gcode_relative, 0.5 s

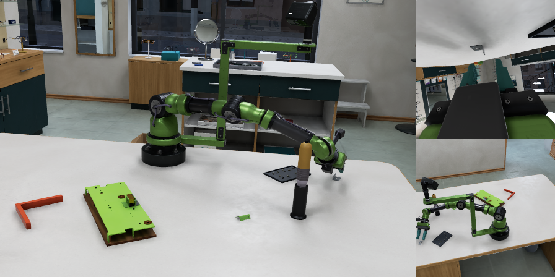R 64 635 48, -76 34 -56, -41 -91 0, 39. Camera 1586 345 612, -95 -10 -31, -12 99 4

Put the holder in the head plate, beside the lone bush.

G91 G1 X-0.8 Y0.7 Z-4.0
